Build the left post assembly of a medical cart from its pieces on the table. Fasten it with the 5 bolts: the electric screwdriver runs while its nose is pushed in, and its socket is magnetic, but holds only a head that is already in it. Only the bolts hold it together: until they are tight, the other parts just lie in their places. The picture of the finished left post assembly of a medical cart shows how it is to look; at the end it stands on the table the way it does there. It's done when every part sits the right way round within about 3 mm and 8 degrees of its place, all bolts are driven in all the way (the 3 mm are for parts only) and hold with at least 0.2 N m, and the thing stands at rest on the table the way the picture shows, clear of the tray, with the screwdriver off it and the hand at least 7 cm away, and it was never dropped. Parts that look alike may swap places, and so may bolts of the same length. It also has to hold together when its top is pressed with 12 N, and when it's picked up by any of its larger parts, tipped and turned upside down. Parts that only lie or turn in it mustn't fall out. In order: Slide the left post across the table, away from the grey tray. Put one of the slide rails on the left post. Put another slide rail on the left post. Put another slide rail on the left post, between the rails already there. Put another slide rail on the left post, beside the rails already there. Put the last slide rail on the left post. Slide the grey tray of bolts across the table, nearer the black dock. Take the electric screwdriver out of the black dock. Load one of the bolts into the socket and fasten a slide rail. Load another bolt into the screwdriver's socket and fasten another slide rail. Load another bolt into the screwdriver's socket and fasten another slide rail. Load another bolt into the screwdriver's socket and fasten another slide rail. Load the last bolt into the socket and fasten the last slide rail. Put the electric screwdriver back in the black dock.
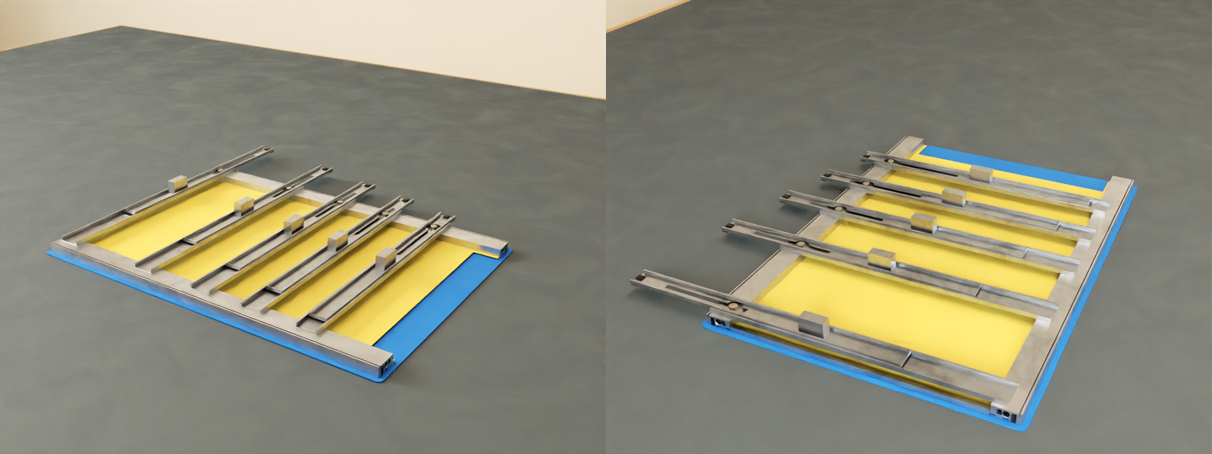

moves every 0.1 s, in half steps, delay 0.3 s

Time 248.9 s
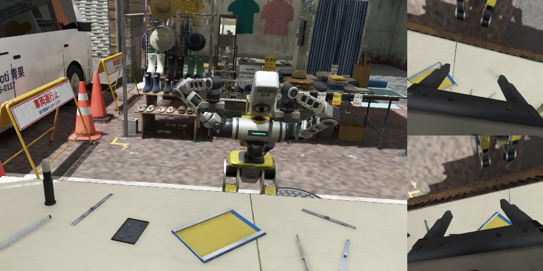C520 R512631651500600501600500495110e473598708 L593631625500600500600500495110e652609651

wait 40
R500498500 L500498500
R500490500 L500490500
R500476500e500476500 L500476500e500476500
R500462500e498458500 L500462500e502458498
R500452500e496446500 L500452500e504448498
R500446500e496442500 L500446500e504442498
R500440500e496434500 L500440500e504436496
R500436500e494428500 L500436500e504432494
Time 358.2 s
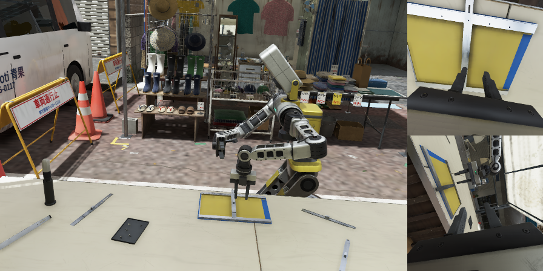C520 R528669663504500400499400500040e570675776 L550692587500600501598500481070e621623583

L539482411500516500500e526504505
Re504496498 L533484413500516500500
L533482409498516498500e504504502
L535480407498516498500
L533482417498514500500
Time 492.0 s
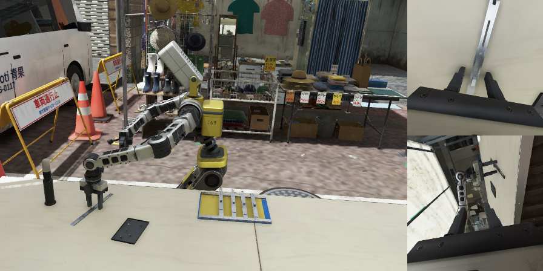C520 R398670666508500400501600500040e422654785 L387707585500600500594500465045e456634590

hold
hold
L500500500500500500460
L500500500500500500460
L500500500500500500466
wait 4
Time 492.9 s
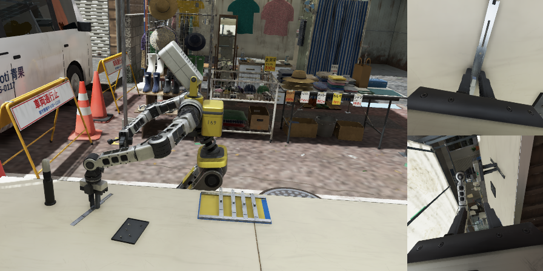C520 R398670666508500400501600500040e422654785 L387707584500600500594500465018e457634590

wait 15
L500494500
L502482500
L508468508500496500500
L513458522500492500500
L525454537500488500500
L536454551500482500500
L546458566500478500500
L551464576500476500500
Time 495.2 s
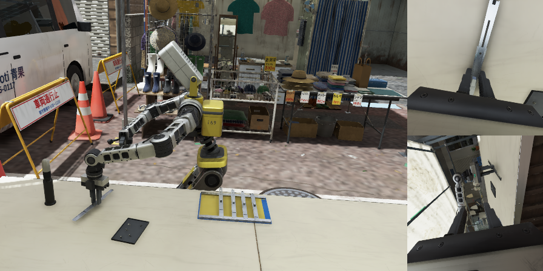C520 R398670666508500400501600500040e422654785 L389700588500600500595500469018e461631588

L548470572502476498500
L540474561502480498500
L532482545502484498500
L523488531500490500500
L513492516500494500500
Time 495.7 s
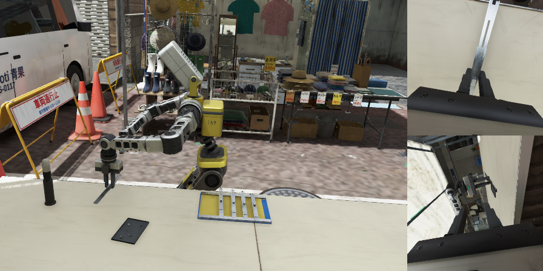C520 R398670666508500400501600500040e422654785 L401690606500600500599500489018e471626585

hold
hold
hold
hold
hold
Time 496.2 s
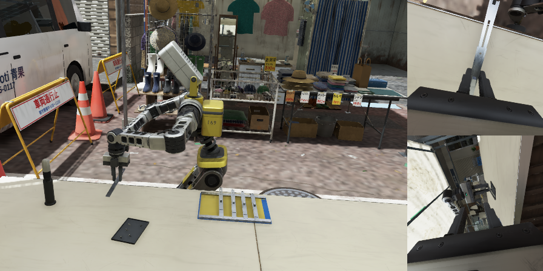C520 R398670666508500400501600500040e422654785 L406687611500600500600500496018e472626585

hold
B495500500
B487500500
B476500500
B467500500
B459500500
B451500500
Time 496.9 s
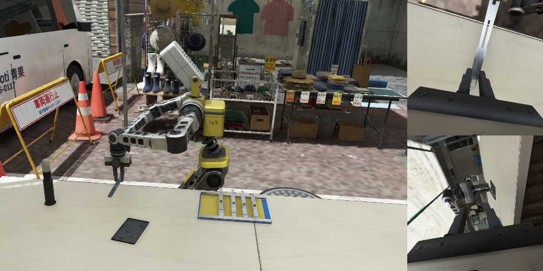C520 R404670665508500400501600500040e427654785 L411687611500600500600500496018e478626585

B445500500
B440500500
B436500500
B433500500
B432500500
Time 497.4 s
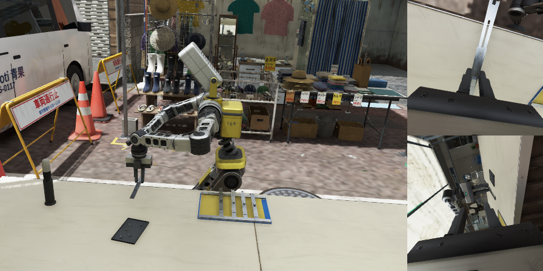C520 R431670664508500400501600500040e454654784 L438687610500600500600500496018e505626583

B432500500
B433500500
B436500500
B441500500
B446500500
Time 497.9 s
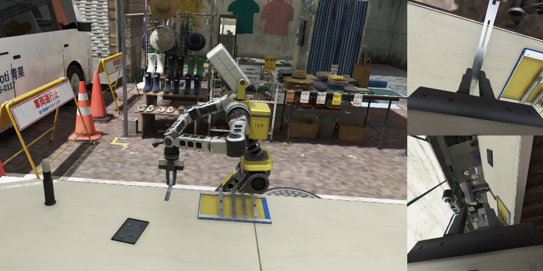C520 R468670662508500400501600500040e491654782 L475687608500600500600500496018e542626582

B453500500
B461500500
B469500500
B478500500
B487500500
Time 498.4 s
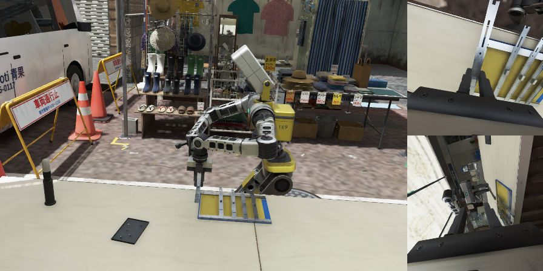C520 R496670661508500400501600500040e519654781 L504687607500600500600500496018e570626581

hold
hold
hold
hold
hold
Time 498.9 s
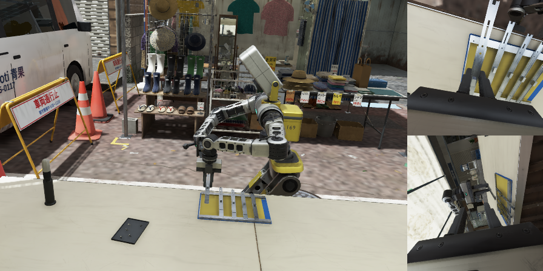C520 R502670661508500400501600500040e526654781 L510687607500600500600500496018e577626580

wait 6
L500502500
L500508500
L500516500
L502524500
L504530500
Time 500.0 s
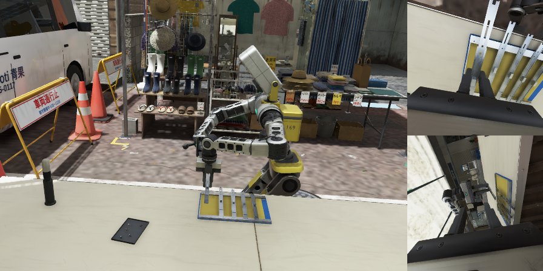C520 R503670661508500400501600500040e526654781 L510688607500600500600500496018e576626580

L504534498
L502534498
L502526498
L502516498
L500508498
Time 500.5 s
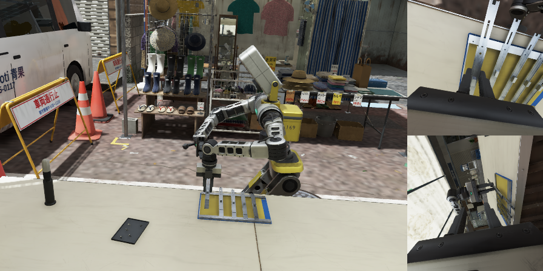C520 R503670661508500400501600500040e526654781 L510695606500600500600500496018e576627580

hold
hold
hold
hold
hold
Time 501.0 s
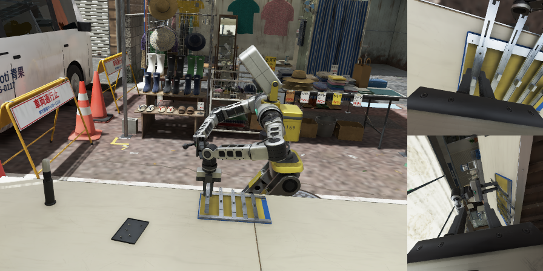C520 R503670661508500400501600500040e526654781 L511699606500600500600500496018e576627580

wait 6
L498502502
L494504506
L490508512
L487512516
L487516516
L485516516
L488514512
L492512508
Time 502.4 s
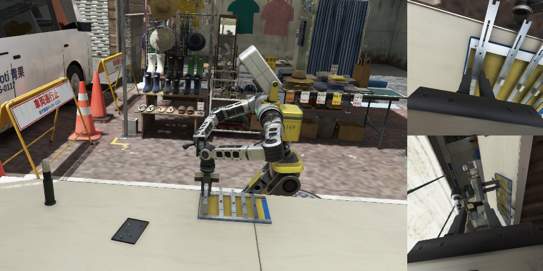C520 R503670661508500400501600500040e526654781 L508702610500600500600500496018e572629581

L496508504
L498504502
hold
hold
hold
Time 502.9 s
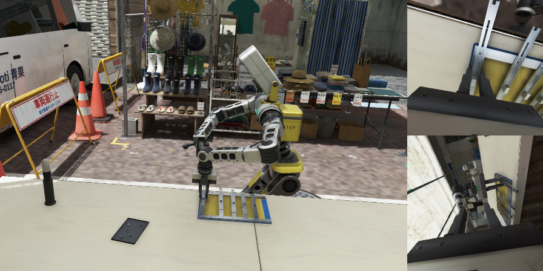C520 R503670661508500400501600500040e526654781 L506704611500600500600500496018e569631582

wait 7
L498502500
L498504500
L498506500
L498506500
L498508498
L498510498
L498500500
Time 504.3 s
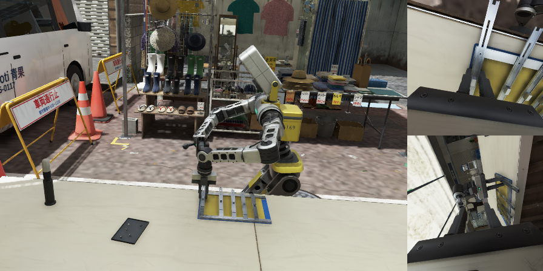C520 R503670661508500400501600500040e526654781 L506705611500600500600500496018e569631582

hold
hold
hold
hold
hold
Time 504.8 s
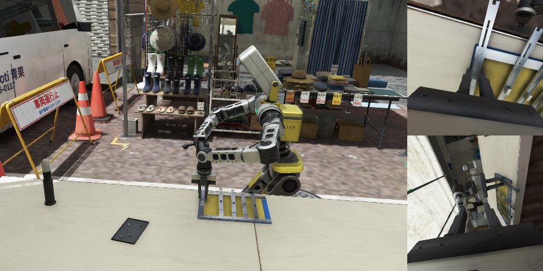C520 R503670661508500400501600500040e526654781 L505705611500600500600500496018e569631582

hold
hold
hold
hold
hold
hold
hold
hold
hold
hold
L502500498
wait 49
L500500500500500500514
hold
hold
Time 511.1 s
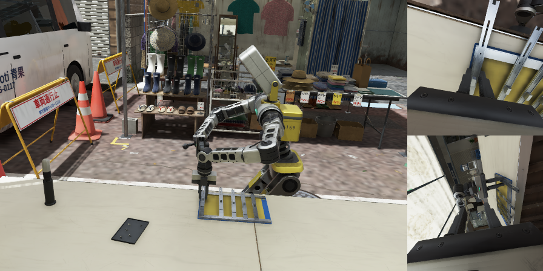C520 R503670661508500400501600500040e526654781 L506705611500600500600500496018e569631582

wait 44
L500498500
L500488498
L500478496
L502472486500502500500
L505466474
L508464456500502500500
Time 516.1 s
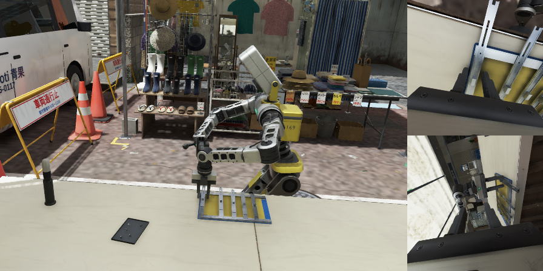C520 R503670661508500400501600500040e526654781 L506702610500600500600500496032e570630582

L508464440500504500500
L509472424500506500500
L511482416500506500540
L513484412500506500540
L513482414500506500540
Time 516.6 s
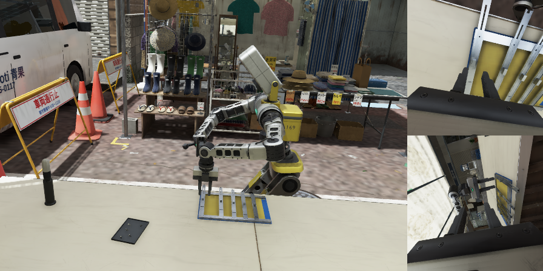C520 R503670661508500400501600500040e526654781 L507694599500600500600500493032e577626580

L511482414500506500540
L509484410500508500534
L511482408500508500500
L513482410498506500500
L513482410498506500500
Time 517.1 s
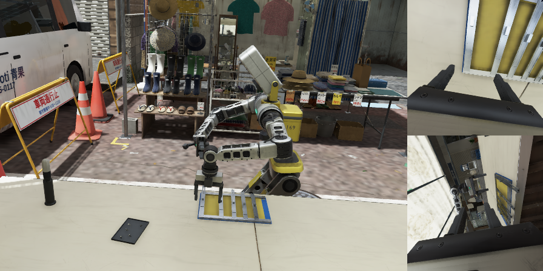C520 R503670661508500400501600500040e526654781 L510689576500600501599501487110e582623580

L513482412498506500500
L509484422500506500500
L506486436
L504490454498502500500
L503492470498502500500
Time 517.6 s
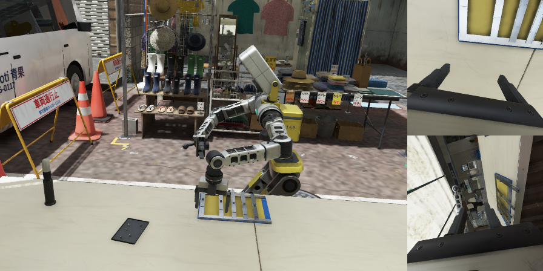C520 R503670661508500400501600500040e526654781 L514684551500600500598501481110e579624580

L500496486
hold
hold
hold
hold
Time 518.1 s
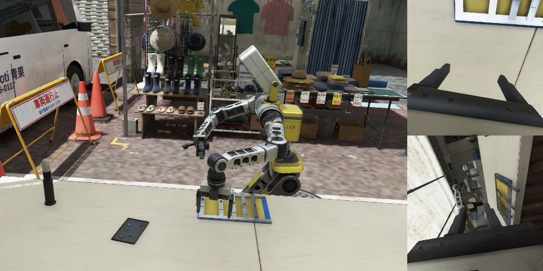C520 R503670661508500400501600500040e526654781 L515682542500600501598501479110e576626580

hold
B503500500
B511500500
B522500500
B534500499
B544500499
B552500499
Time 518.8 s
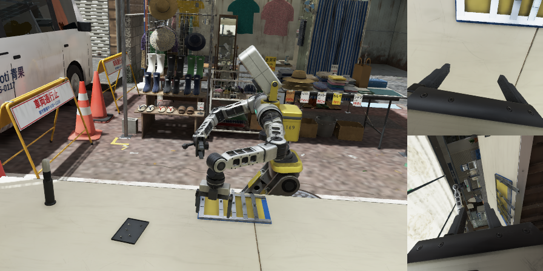C520 R500670661508500400501600500040e521654781 L512682542499600500598501479110e571625581

B558500500
B563500499
L498500500 B565500499
R498500502 B565500499
B563500499
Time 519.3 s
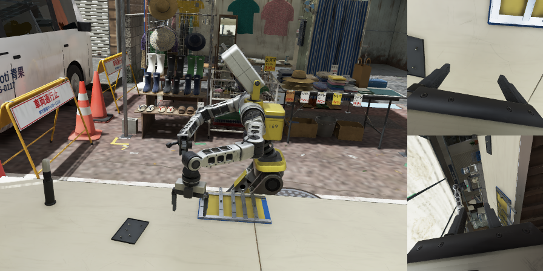C520 R473670663508500400501600500040e492654782 L485682544499600500598501479110e542625582

L500500500 B558500499
B552500499
B544500500
R502500498 L504500500 B534500500
B523500500
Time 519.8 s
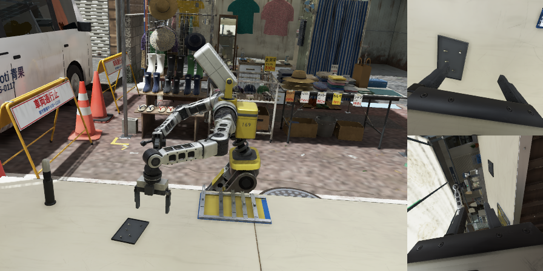C520 R438670665507500400501600500040e460654784 L449682546500600500598500478110e508626584

B511500499
hold
hold
hold
L498500500
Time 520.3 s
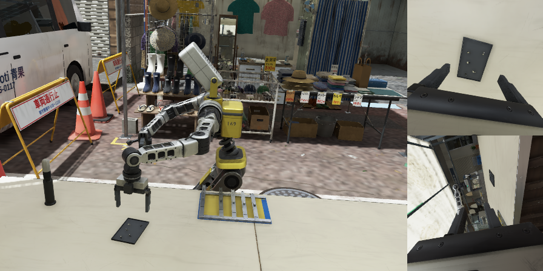C520 R424670666507500400501600500040e449654785 L436682547500600500598500478110e497625584

R500500500
hold
hold
hold
hold
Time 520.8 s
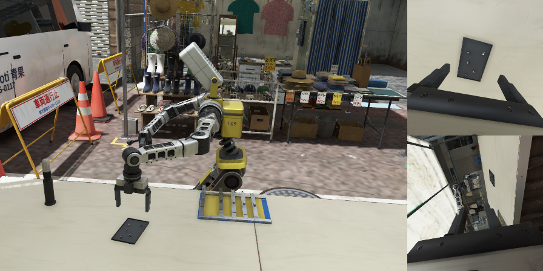C520 R425670665507500400501600500040e449654785 L436682547500600500598501478110e498625584

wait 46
L500504500
L500512498
L498524498
L496542496500502500500
L494554496
L494562494
L496562494500502500500
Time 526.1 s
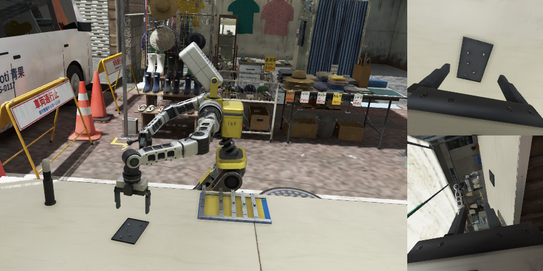C520 R425670666507500400501600500040e449654785 L436688546500600500597500477110e496627584

L498556496
L498544498
L498530500
L498520500
L500512500
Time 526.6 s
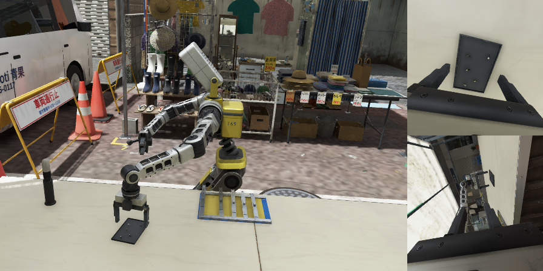C520 R425670665507500400501600500040e449654785 L435702545500600500597500476110e492631586

L500506500
L500502500
hold
hold
hold
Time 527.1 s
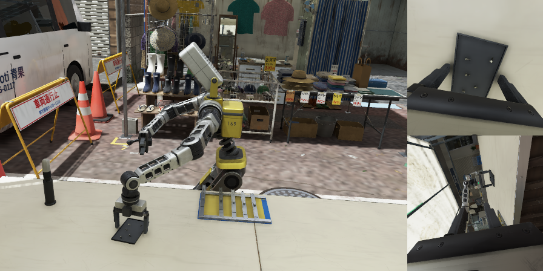C520 R425670665507500400501600500040e449654785 L435706545500600500597500476110e491633586

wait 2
L500504498
L498506498
L498508500
L500508500
L500508500
L500502500
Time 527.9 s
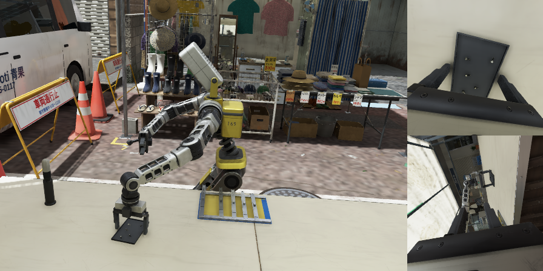C520 R425670665507500400501600500040e449654785 L434707545500600500597500476110e490633586

hold
L500500500
hold
hold
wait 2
L500500500500500500460
